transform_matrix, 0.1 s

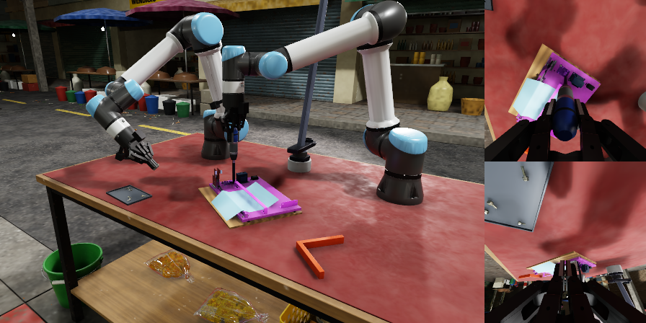R 526 -331 102, -30 60 -74, -93 -37 7, 2. L 353 -91 207, 0 0 -100, -100 -3 0, 29. Camera 1262 600 482, -77 -55 -31, -58 81 0
right matrix: 0.229 -0.926 -0.299 0.526 -0.706 -0.369 0.605 -0.331 -0.670 0.072 -0.738 0.102; gripper: 0.002
left matrix: 0.033 -0.999 0.003 0.353 -0.999 -0.033 -0.004 -0.091 0.004 -0.003 -1.000 0.207; gripper: 0.029

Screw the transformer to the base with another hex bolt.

right matrix: 0.120 -0.962 -0.244 0.495 -0.524 -0.270 0.808 -0.308 -0.843 0.031 -0.536 0.105; gripper: 0.000
left matrix: 0.032 -0.999 0.001 0.353 -0.999 -0.032 -0.009 -0.092 0.009 -0.001 -1.000 0.204; gripper: 0.000
